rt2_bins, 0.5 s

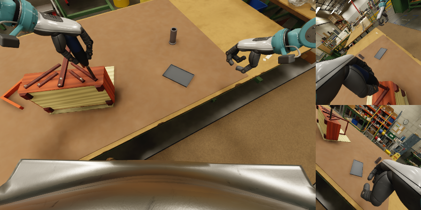R 487 -270 969, -8 11 -99, 82 58 0, 5, tips 18 33 106, 18 62 108, 6 43 74. L 461 243 1040, -1 -3 -100, -67 74 -1, 24, tips 16 -19 124, 24 -58 125, 7 -59 125. Base. Camera 127 0 1353, 46 1 -89, 2 -100 0

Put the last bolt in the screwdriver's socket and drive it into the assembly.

0 128 128 128 128 128 128 242 128 128 128 128 128 128 128 128 128 128 128 127 128 128 127 229 128 128 128 128 128 128 128 128 128 128 128 128
